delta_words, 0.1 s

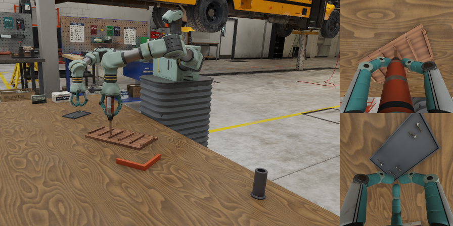R -549 458 1741, 0 100 0, -99 0 13, 13, tips 0 -15 133, 13 7 132, -13 7 132. L -263 370 1297, -2 100 -1, -90 -1 45, 25, tips 0 21 145, 18 -10 145, -18 -11 145. Base. Camera 502, 1 27 96, 100 -4 0

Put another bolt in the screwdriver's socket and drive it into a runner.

R right 0 close 1t500501500i500500500m500500500 L down 5 tipaway 0 close 15t501475486i463519470m537518469
